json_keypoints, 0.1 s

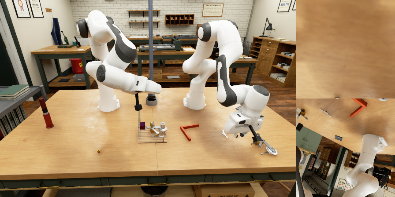R 530 -16 339, -44 75 -50, -73 -62 -30, 46. L 576 446 95, -12 -8 -99, 20 -98 6, 28. Camera 1300 -54 674, -90 2 -43, 2 100 -1
{"right": {"points": [582.7, -106.4, 399.0, 554.5, 4.2, 349.2, 506.3, -36.9, 329.5]}, "left": {"points": [589.8, 456.0, 213.8, 580.4, 423.1, 96.4, 570.9, 469.6, 93.7]}}

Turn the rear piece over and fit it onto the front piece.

{"right": {"points": [582.7, -107.1, 398.6, 554.6, 3.6, 349.0, 506.3, -37.3, 329.3]}, "left": {"points": [596.6, 510.1, 211.4, 585.9, 476.1, 94.4, 575.2, 522.4, 91.6]}}
